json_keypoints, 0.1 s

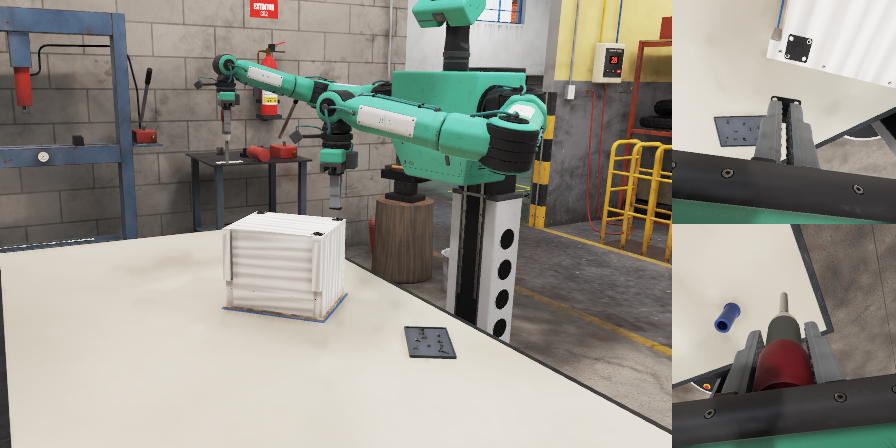R 397 -721 372, 0 0 -100, -35 -94 0, 36. L 567 139 282, 0 0 -100, -77 -64 0, 5. Base. Camera 1371 1210 559, -58 -78 -24, -80 60 2
{"right": {"points": [396.7, -720.8, 492.0, 406.8, -694.4, 372.1, 387.2, -746.9, 371.9]}, "left": {"points": [567.3, 139.3, 402.4, 557.3, 131.3, 282.4, 577.0, 147.5, 282.4]}, "base": [0.0, 0.0, 0.000]}

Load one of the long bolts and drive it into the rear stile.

{"right": {"points": [396.7, -720.9, 492.7, 405.2, -698.8, 372.7, 388.8, -742.5, 372.6]}, "left": {"points": [593.9, 98.3, 397.5, 588.6, 89.3, 277.5, 599.9, 106.4, 277.5]}}
